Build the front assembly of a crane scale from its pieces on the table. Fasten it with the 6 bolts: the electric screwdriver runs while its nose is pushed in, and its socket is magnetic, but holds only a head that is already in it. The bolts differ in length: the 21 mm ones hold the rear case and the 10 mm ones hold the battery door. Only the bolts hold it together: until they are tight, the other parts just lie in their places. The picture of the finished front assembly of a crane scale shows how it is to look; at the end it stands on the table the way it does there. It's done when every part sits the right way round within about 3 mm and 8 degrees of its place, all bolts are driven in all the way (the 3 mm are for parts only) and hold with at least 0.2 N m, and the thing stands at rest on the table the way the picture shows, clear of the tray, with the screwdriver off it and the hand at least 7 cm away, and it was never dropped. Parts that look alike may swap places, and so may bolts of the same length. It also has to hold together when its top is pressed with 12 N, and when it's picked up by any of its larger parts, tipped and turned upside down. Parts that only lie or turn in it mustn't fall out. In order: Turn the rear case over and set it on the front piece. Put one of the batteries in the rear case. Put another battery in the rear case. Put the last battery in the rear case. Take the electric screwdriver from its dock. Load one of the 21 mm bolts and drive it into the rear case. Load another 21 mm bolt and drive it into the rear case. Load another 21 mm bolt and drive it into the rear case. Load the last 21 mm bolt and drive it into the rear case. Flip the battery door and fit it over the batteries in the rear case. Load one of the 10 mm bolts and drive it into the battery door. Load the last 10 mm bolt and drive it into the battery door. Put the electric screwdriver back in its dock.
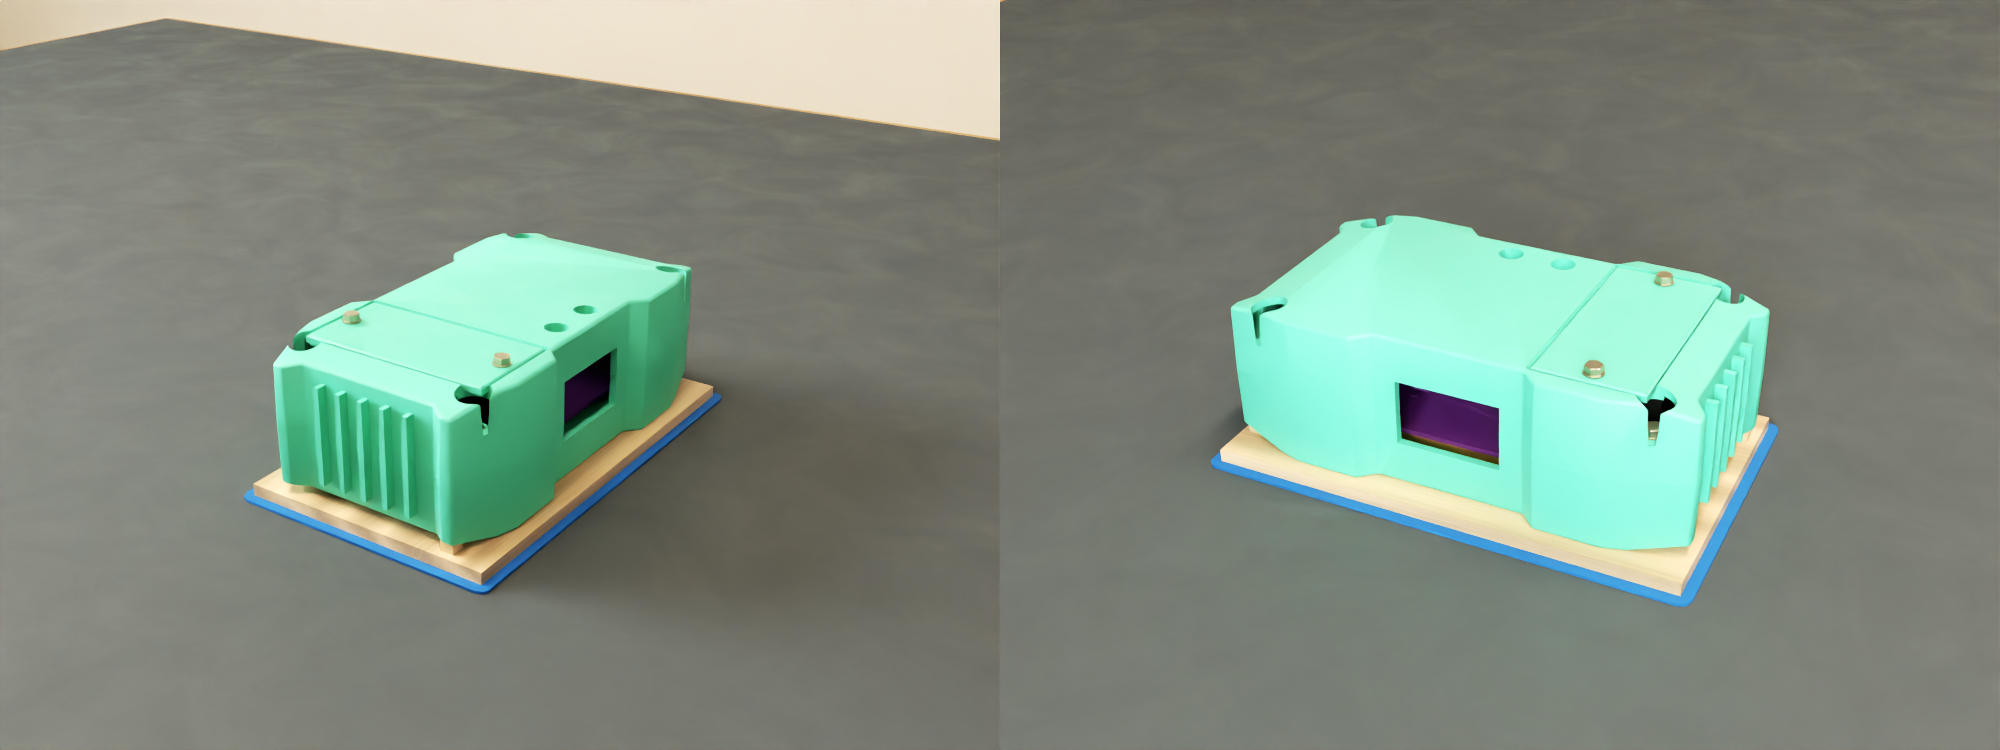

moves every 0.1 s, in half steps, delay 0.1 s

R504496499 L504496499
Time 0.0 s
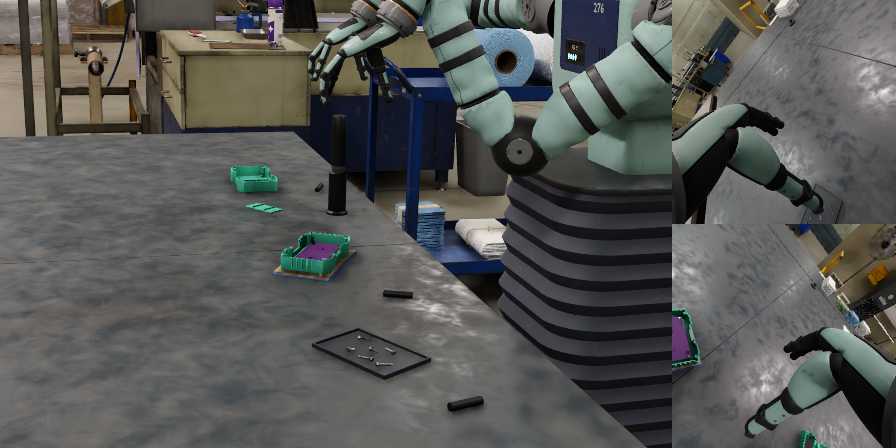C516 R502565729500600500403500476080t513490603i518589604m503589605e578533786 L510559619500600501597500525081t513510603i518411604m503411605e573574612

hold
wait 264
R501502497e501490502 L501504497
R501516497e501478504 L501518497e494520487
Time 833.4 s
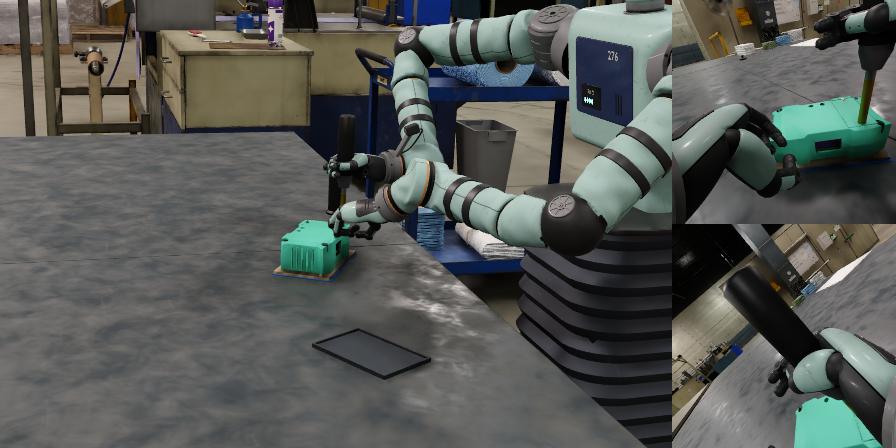C516 R501600677449502414414503551000t514559590i518536602m504530601e542553756 L510627661489581558599511505005t514473591i515448591m505463563e586595580

hold
hold
Rm499497498
hold
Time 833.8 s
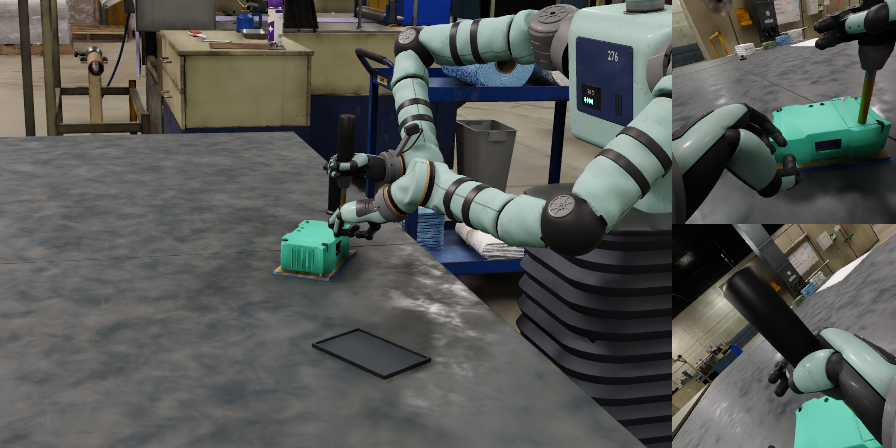C516 R501600677449502414414503551000t514559590i518536602m504530601e542553756 L510627661489581558599511505005t514473591i515448591m505463563e586595580

R502498499
R502492499m500498499
R503486501
R504476501
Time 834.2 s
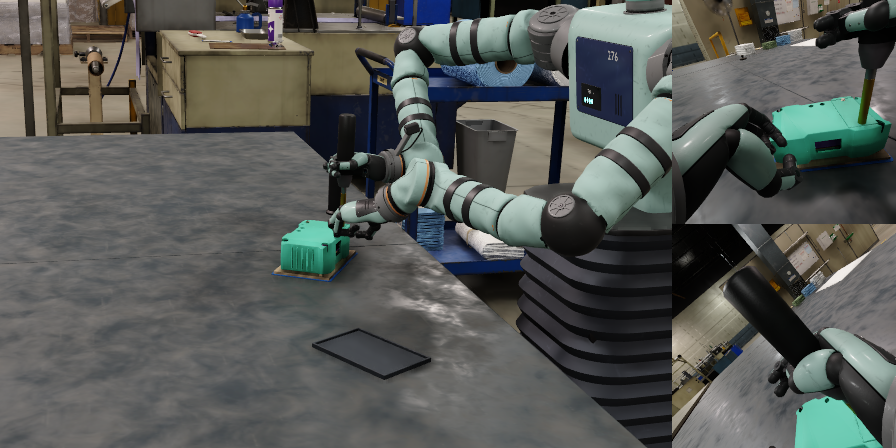C516 R501600677449503414414503551000t514559590i518536602m504529601e542552756 L510627661489581558599511505005t514473591i515448591m505463563e586595580

R504472499t503511491
R504482499m499497498
hold
R502496499500500500500
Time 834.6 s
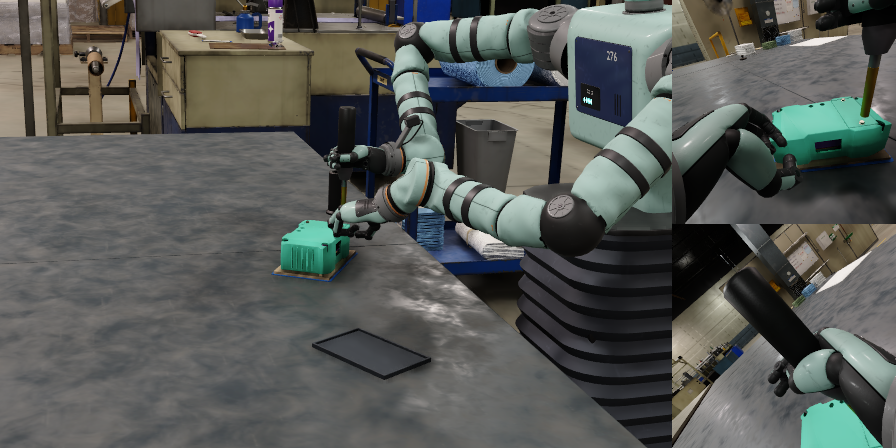C516 R501596678449502414414503551000t514559590i518536601m504529601e543550757 L510627661489581558599511505005t514473591i515448591m505463563e587595580

Rm500498499
hold
hold
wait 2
R503496497
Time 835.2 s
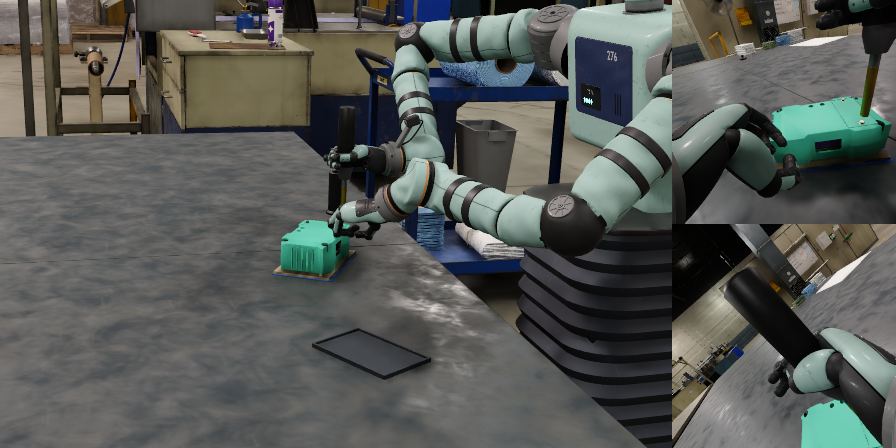C516 R501596678449501414414504551000t514559589i518536601m504529601e543550757 L510627661489581558599511505005t514473591i515448591m505463563e587595580

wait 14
Rt502511492
hold
hold
Rt503511491i498492496
hold
hold
Ri498491495
hold
hold
hold
hold
hold
hold
hold
hold
hold
Rm499497498
hold
hold
Rm500498499
hold
hold
hold
hold
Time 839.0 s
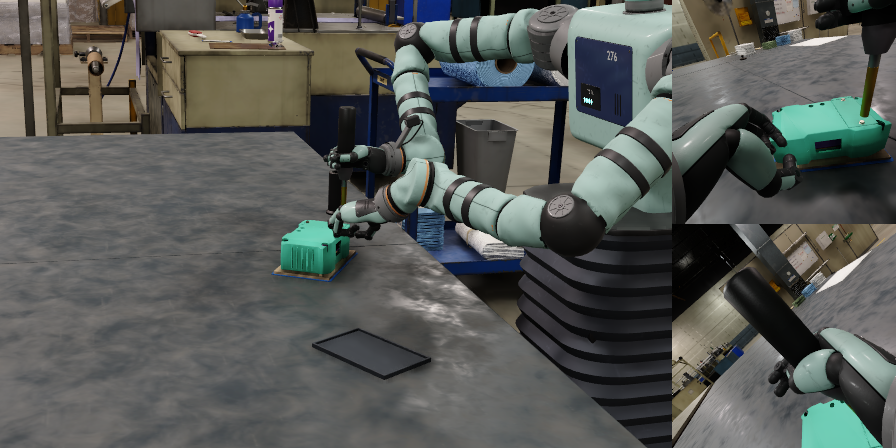C516 R501596678449501414414504551000t514559589i517536601m504529601e543551757 L510627661489581558599511505005t514473591i515448591m505463563e587595580

Rm499497498
hold
Rt502510492
Rm500498499
hold
hold
hold
hold
hold
hold
hold
Rm499497498
hold
hold
Rm500498499
hold
hold
hold
hold
hold
hold
hold
hold
Rt502510493
Rm499497498
hold
hold
Rt502511492m500498499
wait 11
Ri498492496
hold
hold
hold
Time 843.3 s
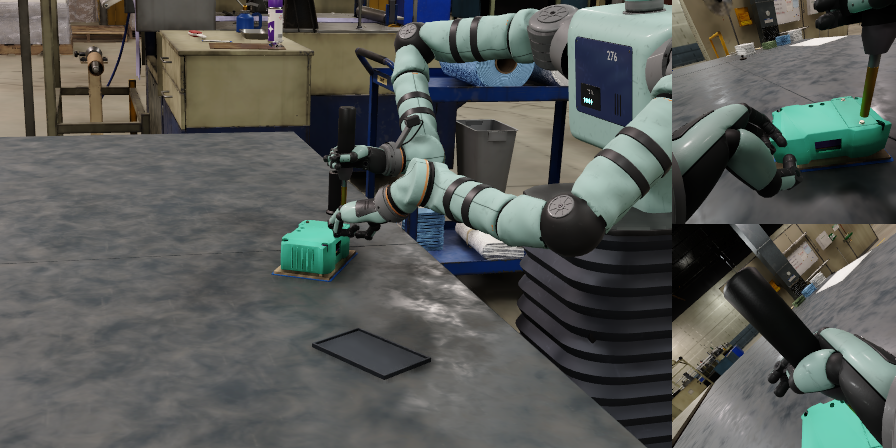C516 R501596678449501414414504551000t514559590i518536602m504529601e543551757 L510627661489581558599511505005t514473591i515448591m505463563e587595580

Rt503511491
hold
hold
Rt502510492
Rt502510493i497491495
hold
hold
Rt502510492
hold
hold
hold
hold
hold
hold
hold
hold
hold
hold
hold
hold
hold
hold
hold
hold
Rt502510493
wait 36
R504492511502502499500 L503484497
R505486528 L504466494
R506480551500506500500e518472530 L511460469496498499500
R506478570500508500500 L519462437489496497500e503476446
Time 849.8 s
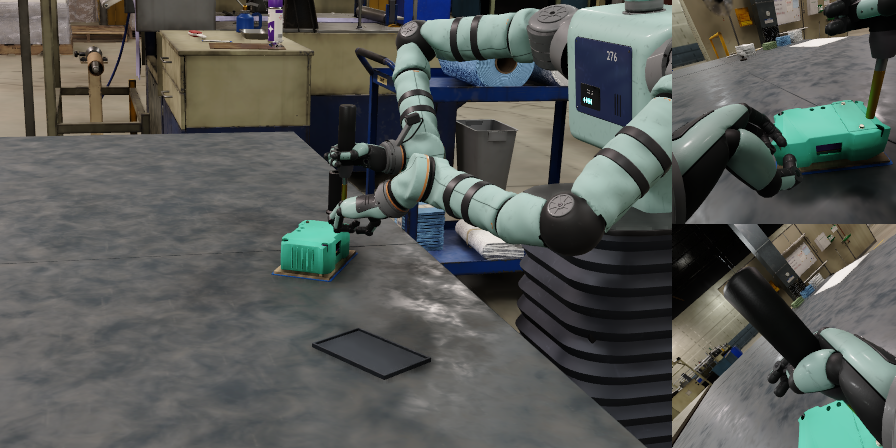C516 R501595681448502414414504552000t514559590i518536602m504529601e544549760 L510624660489581558599511505005t514473591i515448591m505463563e586594579

R508478584502510499500 L526466413484494497500
R510482594502510499500 L529468402484494495500
R509488598500510500500 L530470400484494495500
R508488601500510500500 L531472401484492495500
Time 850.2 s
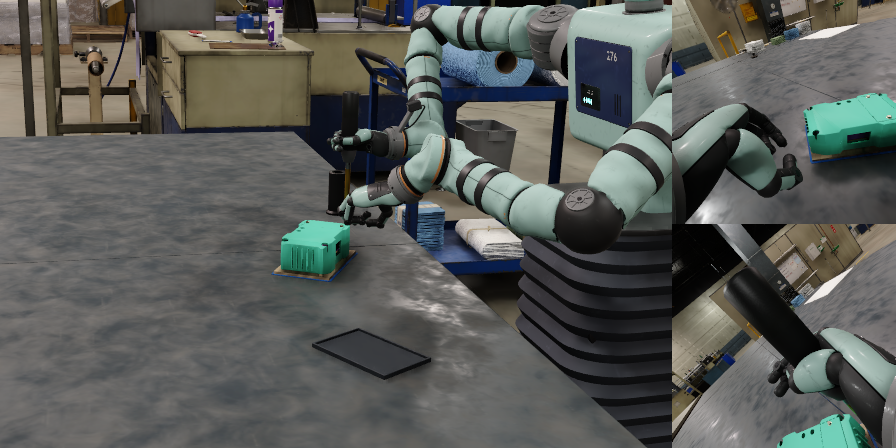C516 R502592699443502418418504558000t514559590i518536602m504529601e553541771 L515617643488587549599509508005t514473591i515448591m505463563e589589566

R508488601502512499500 L530472404482492495500e525458435
R509486598502512499500 L527472403481494494500
R509484598500512500500t502510492m499498499 L528474400483494493500
R512486599500510500500 L528476398483492493500
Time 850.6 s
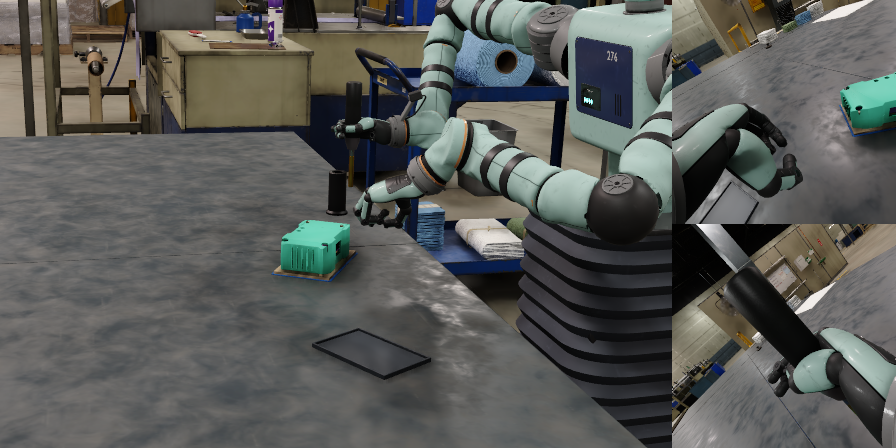C516 R503590722436502423423504564000t514559590i518536602m504529601e567534781 L521611622489593536599507512005t514473591i515448591m505463563e596581551

R511486597503510501500 L527474396483492493500
R509486598502512499500m500499499 L527474396483494493500
R507488599500512500500 L527474396483494493500
R508492596500512500500 L528472398483494493500
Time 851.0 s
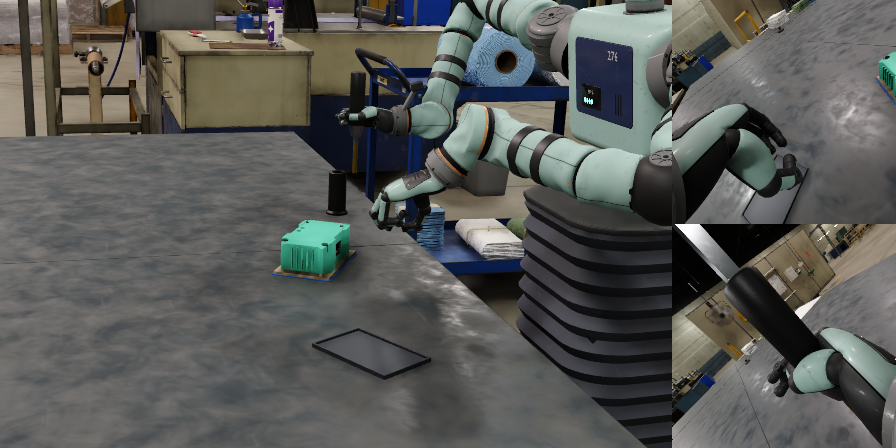C516 R504588745430503429429504570000t514559589i518535602m504529601e579527786 L527606599492597524598504517005t514473591i515448591m505463563e605570539

R509496592502512499500m500498499 L528472398483494493500
R508498584502510499500 L530474398483492493500
R507498565502508499500 L529476402483492493500
R504498545502506499500 L527476409485494492500
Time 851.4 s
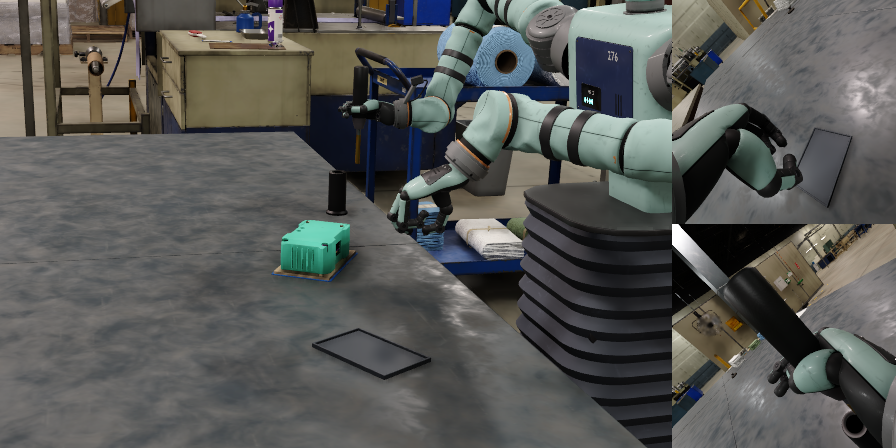C516 R505588765425503434434504575000t514559589i518535602m504529601e585524787 L533601577495599511598502522005t514473591i515448591m505463563e617558531

R501498523t502509493 L523480427487496494500
R502498506 L516488453491498497500
L508492474495498497500
R502496499500502500500
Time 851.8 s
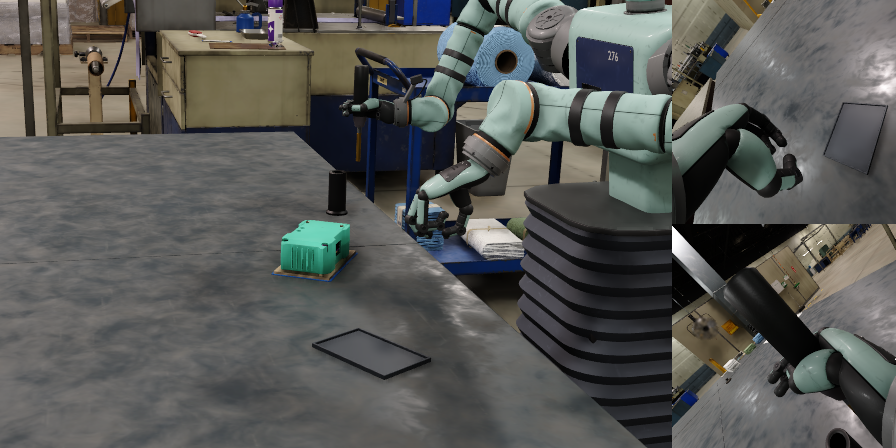C516 R506588772423503436436504577000t514559589i518535601m504529601e586524787 L537597561499600502597500524005t514473591i515448591m505463563e624550528

hold
hold
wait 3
Rt502509494
hold
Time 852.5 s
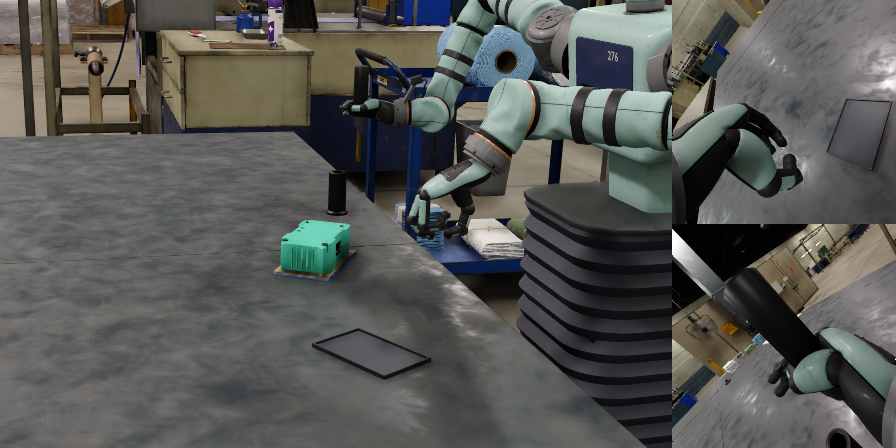C516 R505588772423502437437504577000t514559589i518535601m504529601e585524787 L537597560500600501597499525005t514473591i515448591m505463563e625549528

hold
Rt502510493
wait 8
Rt502510492
hold
hold
Rt502509493
Ri497491495
hold
hold
hold
Rt502509494
hold
R495494491
R486494482t502510493
R471496469
R460498461
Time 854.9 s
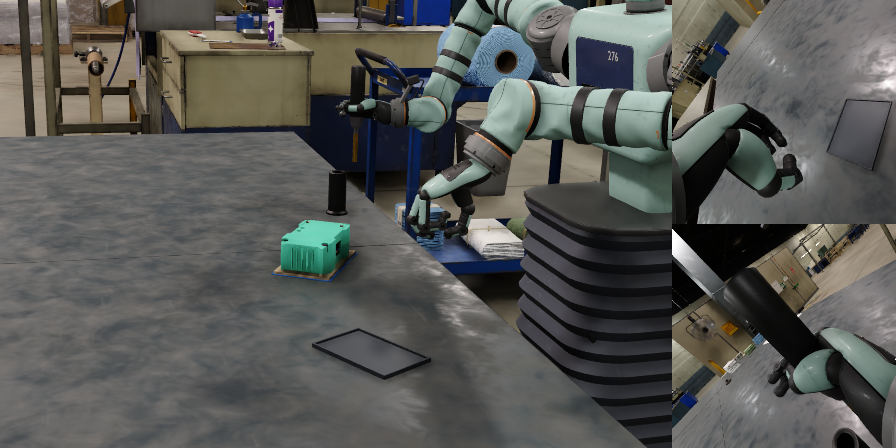C516 R503588769423502437437504577000t514559590i518535601m504529601e585525787 L537597560500600501597500525005t514473591i515448591m505463563e625549528

R460502461
R469508468e463516489
R483516480500500500500
R495522491
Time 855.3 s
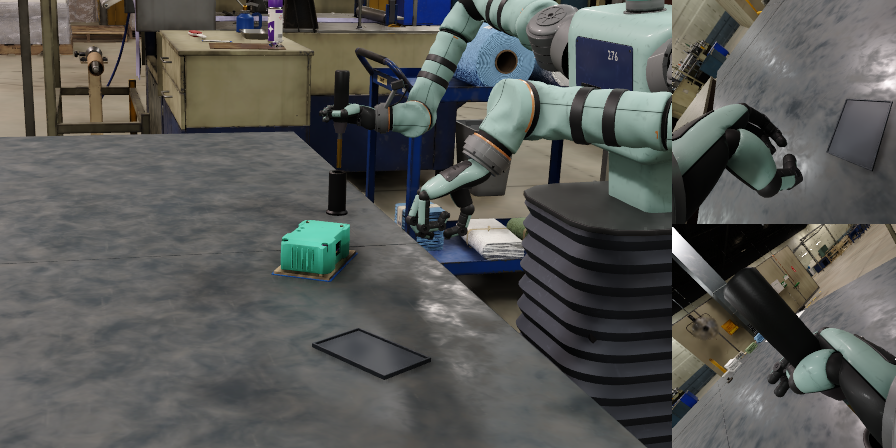C516 R494590762423502436436504577000t514559590i518535601m504529601e578528785 L537597560500600501597500525005t514473591i515448591m505463563e625549528

R501532497 L504498499
R502538499
R502548499
R501554497e463542483
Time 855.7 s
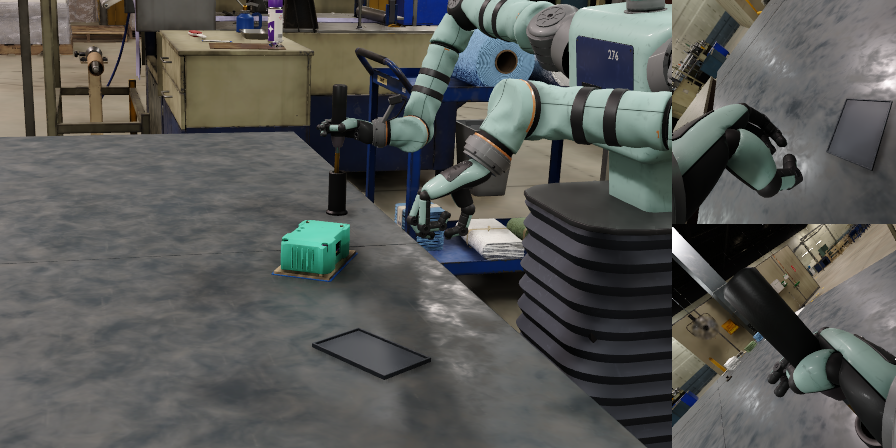C516 R494599761423502436436504577000t514559590i518535601m504529601e572534783 L537597560500600501597500525005t514473591i515448591m505463563e625549528

R501550497t502510492
R502540499
R502524499
Rt502510493
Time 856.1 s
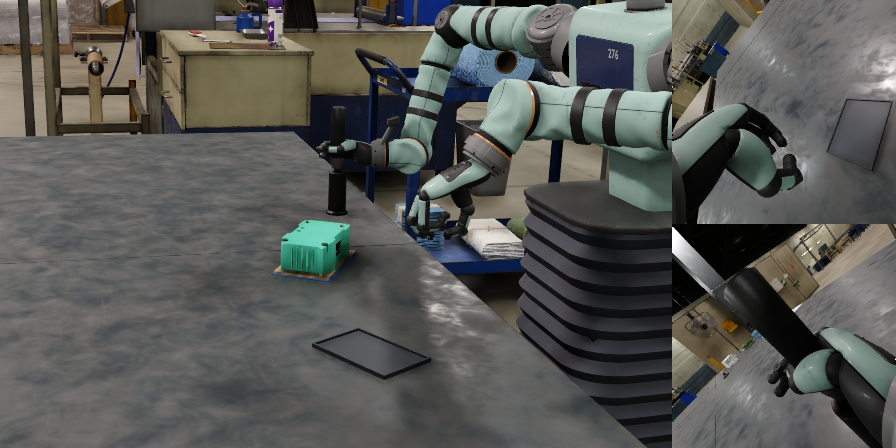C516 R493610761423502436436504577000t514559589i518535601m504529601e565543780 L537597560500600501597499525005t514473591i515448591m505463563e625549528

R504496499501500497500
hold
hold
hold
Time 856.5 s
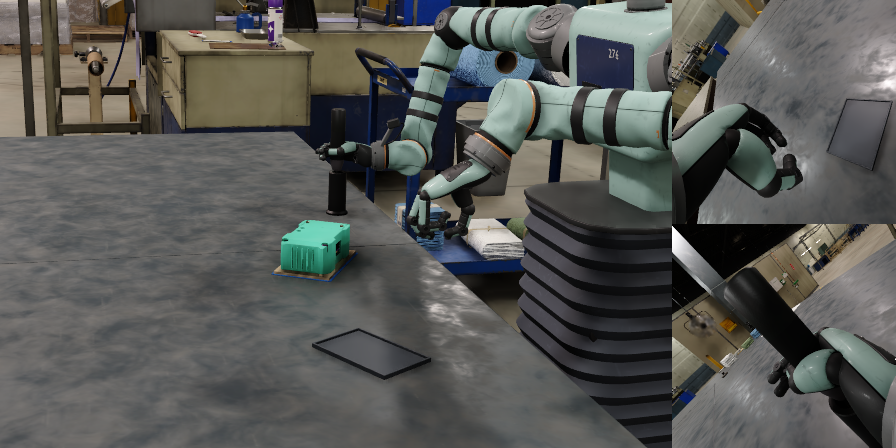C516 R494610761423502436436504577000t514559590i518535601m504529601e565543780 L537597560500600501597499525005t514473591i515448591m505463563e625549528

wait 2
R502498499
R502502499
R504504499
R504504501
R503504501
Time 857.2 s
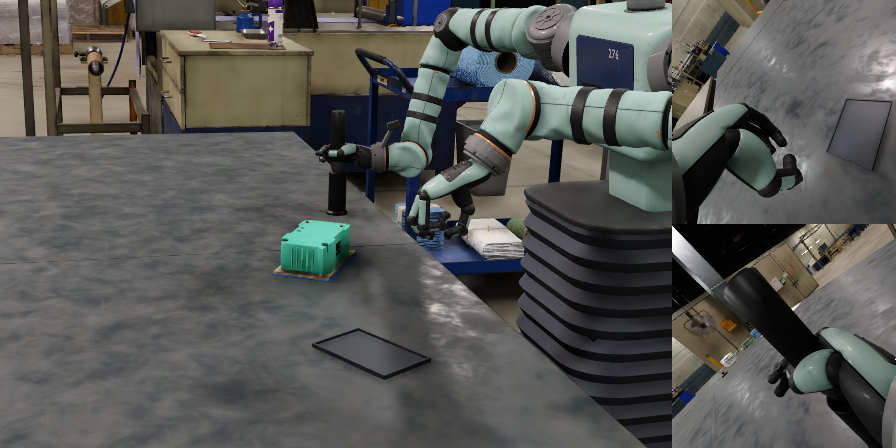C516 R494612761423502436436504577000t514559590i518535601m504529601e564544780 L537597560500600501597499525005t514473591i515448591m505463563e625549528

R502504499
R502504499
hold
hold
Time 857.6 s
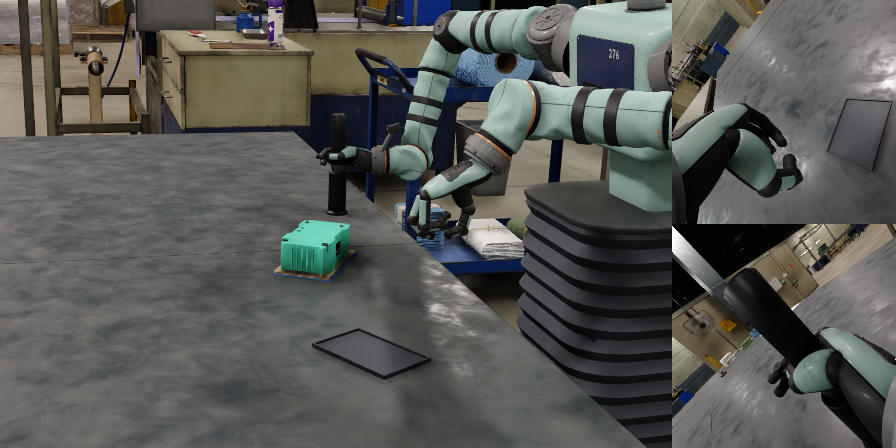C516 R494613761423502436436504577000t514559590i518535601m504529601e564546779 L538597560500600501597500525005t514473591i515448591m505463563e625549528

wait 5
Rt502510493i498492496m500499500
Rt501505497i499496498
Rt501500500i500499500m500500499
Rt500499500i500501499m500501499
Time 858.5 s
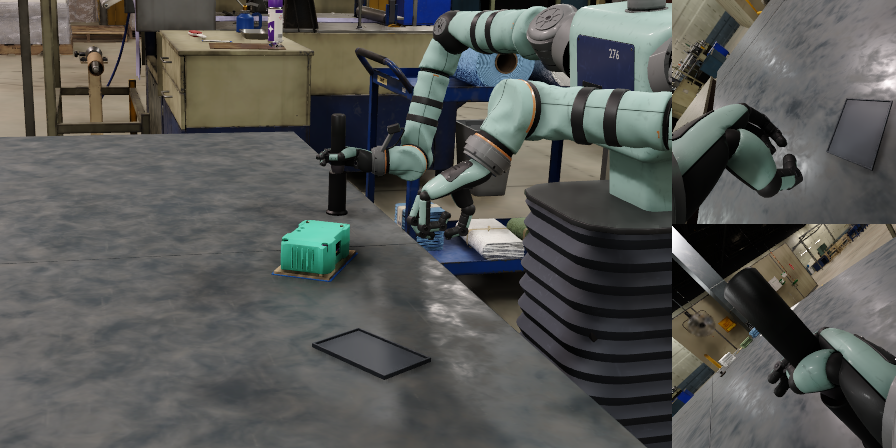C516 R494613761423503436437504577000t514558590i518536602m504529601e564546779 L537597560500600501597500525005t514473591i515448591m505463563e625549528

Rt499499500i499501499m500502500
Rt499498500i500501499m500504501
Rt499493504i501505501m500507502
Rt498474513i502515504m500524505
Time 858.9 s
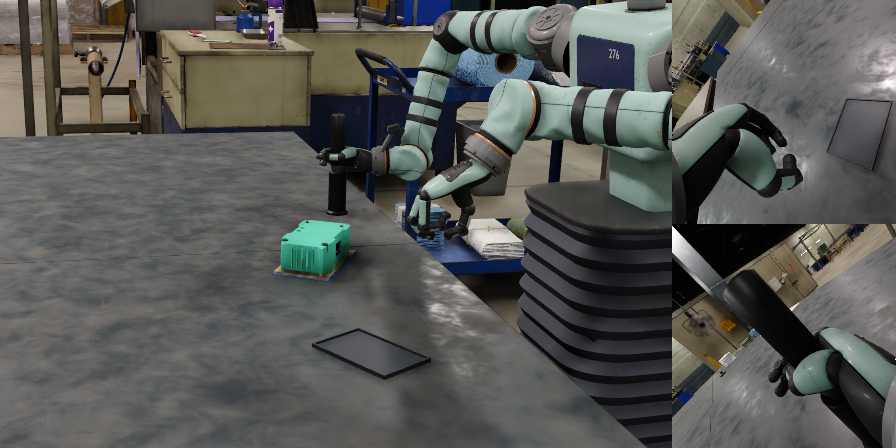C516 R494613761423503436437504577000t514558589i518536601m504529599e564546779 L537597560500600501597500525005t514473591i515448591m505463563e625549528

Rt499457514i501526504m500531504
Rt499442513i501532503m500532505
Rt501443506i500530502m501521503
Rt500471500i500520500m501519501
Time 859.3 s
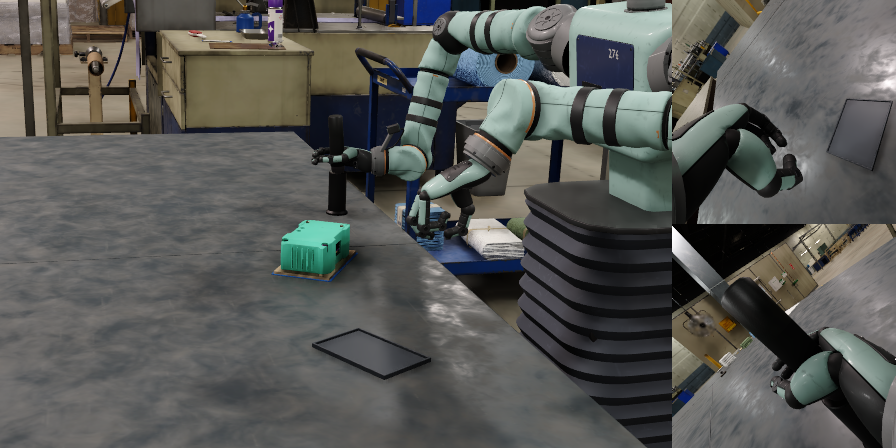C516 R494613761423503436436504577023t513523603i520559605m504558604e564546779 L537597560500600501597500525005t514473591i515448591m505463563e625549528

Rt501488500i500515500m501518500
Rt501494500i500513500m501519500
Rt500496500i500509500m500514500
Ri500505499m500508500
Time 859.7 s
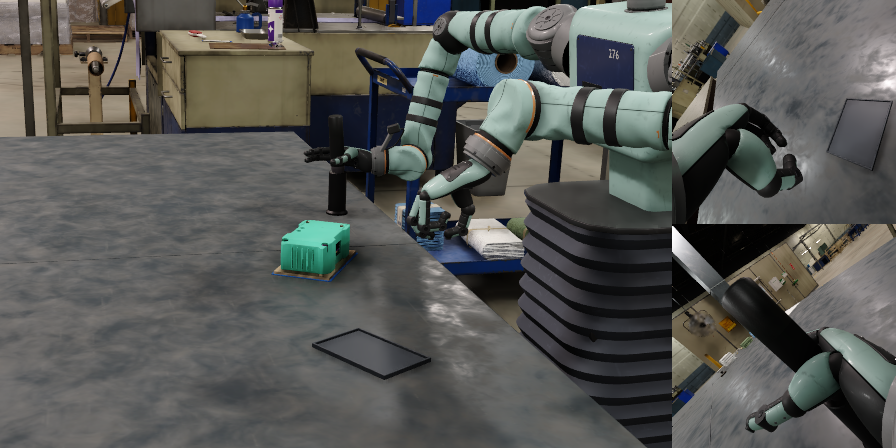C516 R494613761423503436436504577078t514492604i520584605m505582605e564546779 L537597560500600501597500525005t514473591i515448591m505463563e625549528

Rt499499500
hold
hold
R508496504
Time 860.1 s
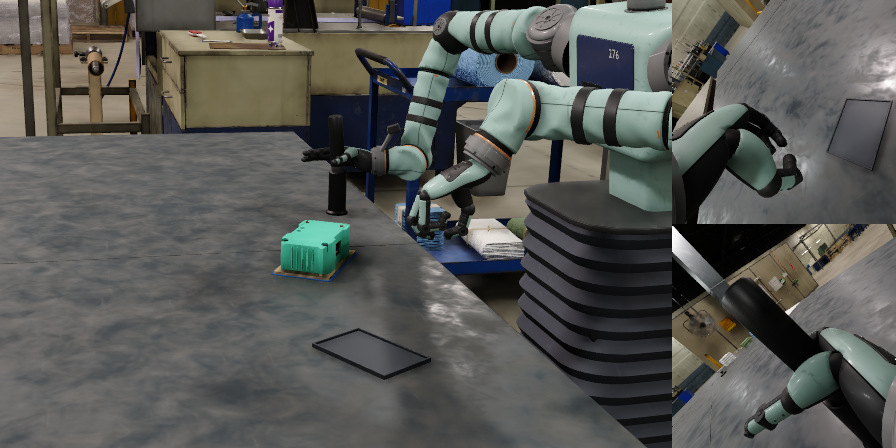C516 R494613761423503436436504577080t513490603i520586605m505589605e564546779 L537597560500600501597500525005t514473591i515448591m505463563e625549528

R516496511
R528496520
R538496525499500503500
R547496533
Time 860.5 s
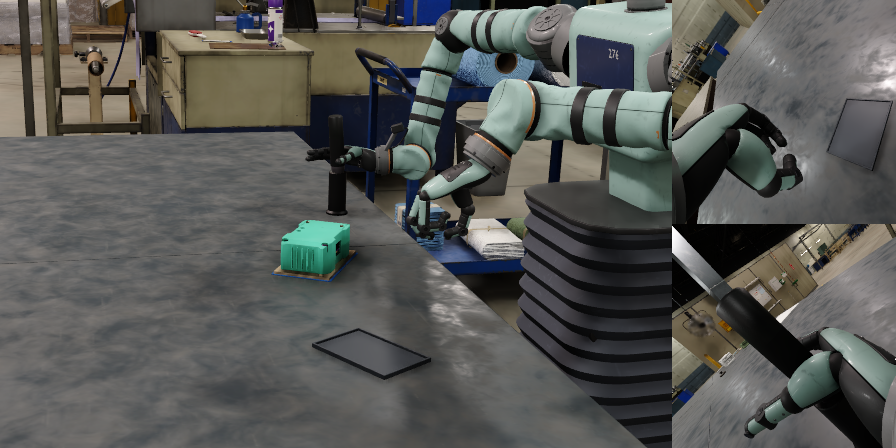C516 R497613764423503436436504577080t513490603i520585606m505589605e566545781 L537597560500600501597499525005t514473591i515448591m505463563e625549528

R555496541
R559496546e519490513
R557496545 Le497498499
R545496536
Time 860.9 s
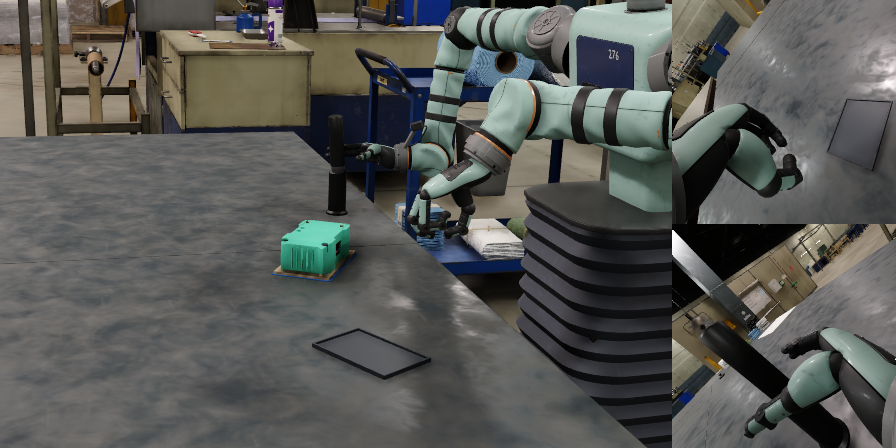C516 R508613773423502436436504577080t513490603i520585606m505589605e571544784 L538597560500600501597500525005t514473591i515448591m505463563e625549528

R535492529
R522498516
R508494506500500500500
hold
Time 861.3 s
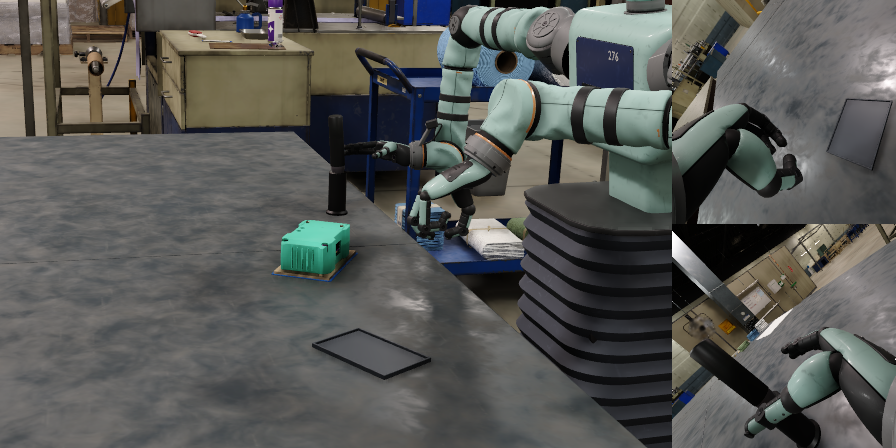C516 R516613779423502436436504577080t513490603i520585606m505589605e573543785 L538597560500600501597500525005t514473591i515448591m505463563e625548528

hold
R502498499
hold
hold
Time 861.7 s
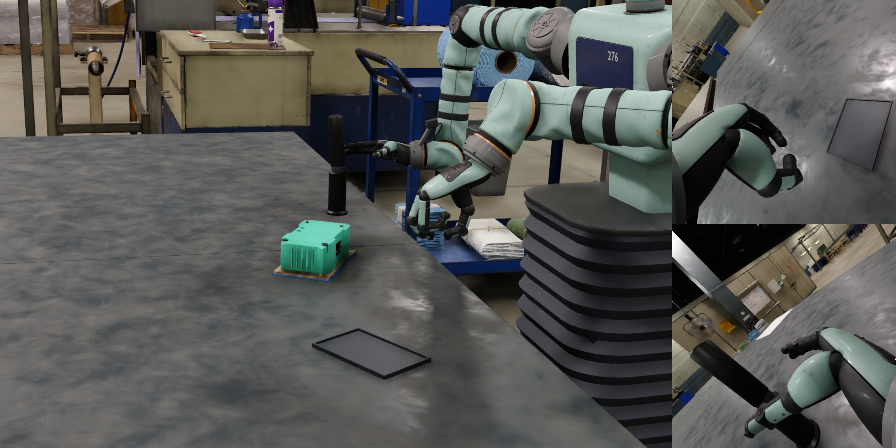C516 R516613779423502436436504577080t513490603i520585606m505589605e574543785 L537597560500600501597499525005t514473591i515448591m505463563e625549528

hold
hold
hold
hold
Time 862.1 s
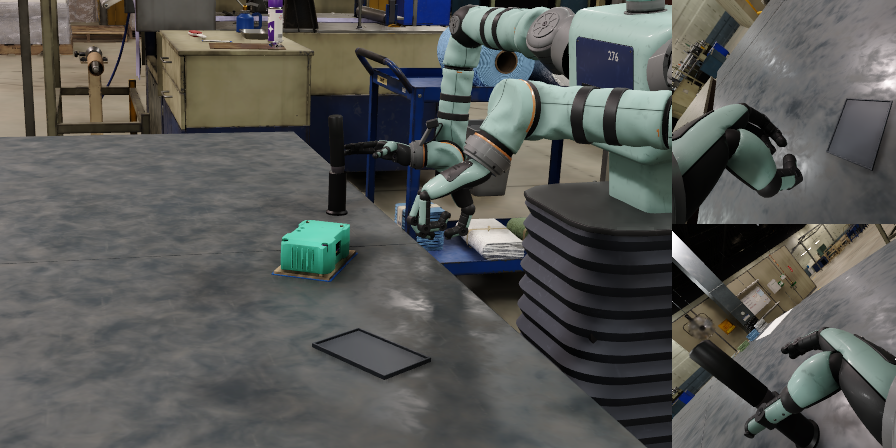C516 R516613779423502436436504577080t513490603i520585606m505589605e573543785 L537597560500600501597500525005t514473591i515448591m505463563e625549528

hold
hold
hold
hold
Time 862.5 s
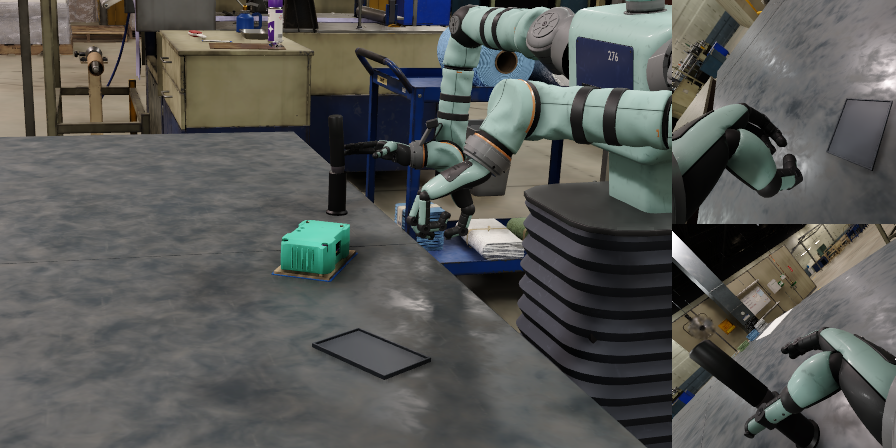C516 R516613779423502436436504577080t513490603i520585606m505589605e573543785 L537597560500600501597499525005t514473591i515448591m505463563e625549528

done
